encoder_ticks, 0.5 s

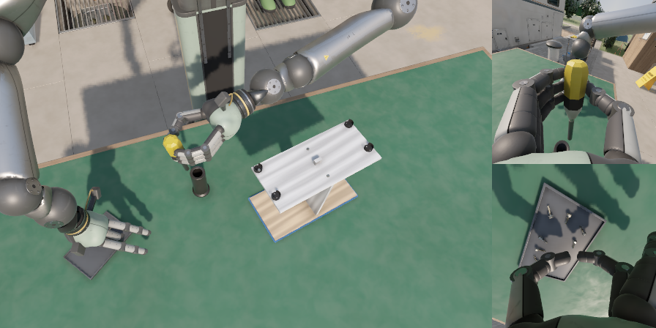R joints 42 51 -56 59 -69 -16 16, 520 -462 785, 3 8 -100, 35 93 9, 8, tips 0 -14 129, 23 103 129, 0 12 130, -23 102 130. L joints 44 22 -87 101 4 -6 144, 461 -229 1026, 29 -95 -13, -94 -31 15, 27, tips 0 24 144, 23 -20 146, 0 -20 146, -23 -20 147. Torso joints 841. Base. Camera 863 -233 1634, -46 18 -87, 33 94 2
2530,2632,1416,2724,1265,1870,2226,8,0,-14,129,23,103,129,0,12,130,-23,102,130,2547,2301,1054,3193,2097,1983,3688,27,0,24,144,23,-20,146,0,-20,146,-23,-20,147,841,0,0,2048

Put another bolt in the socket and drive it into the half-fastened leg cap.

2522,2614,1408,2692,1290,1873,2205,8,0,-14,128,23,102,129,0,12,130,-23,103,129,2547,2302,1054,3194,2097,1982,3688,12,0,0,135,23,-6,141,0,-6,141,-23,-5,142,841,0,0,2048
